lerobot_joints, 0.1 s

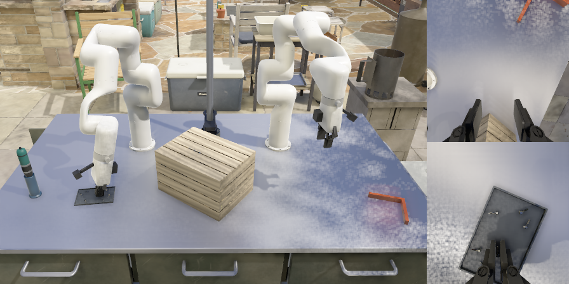R joints -14 6 -2 151 -40 15 -98, 437 -436 31, 13 -22 -97, -86 -50 0, 6. L joints 1 -24 -15 136 -7 67 -91, 401 431 249, 0 0 -100, 98 17 0, 50. Camera 1581 5 976, -85 1 -53, 1 100 0
{"right_j1.pos": -14.4, "right_j2.pos": 6.2, "right_j3.pos": -1.9, "right_j4.pos": 151.2, "right_j5.pos": -40.5, "right_j6.pos": 15.4, "right_j7.pos": -97.9, "right_grip.pos": 7, "left_j1.pos": 0.8, "left_j2.pos": -23.9, "left_j3.pos": -15.2, "left_j4.pos": 135.9, "left_j5.pos": -6.5, "left_j6.pos": 67.4, "left_j7.pos": -90.6, "left_grip.pos": 57}

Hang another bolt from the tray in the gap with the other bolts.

{"right_j1.pos": -14.7, "right_j2.pos": 2.9, "right_j3.pos": -0.5, "right_j4.pos": 151.6, "right_j5.pos": -35.4, "right_j6.pos": 18.3, "right_j7.pos": -101.3, "right_grip.pos": 0, "left_j1.pos": 0.8, "left_j2.pos": -23.9, "left_j3.pos": -15.2, "left_j4.pos": 135.9, "left_j5.pos": -6.5, "left_j6.pos": 67.4, "left_j7.pos": -90.6, "left_grip.pos": 57}
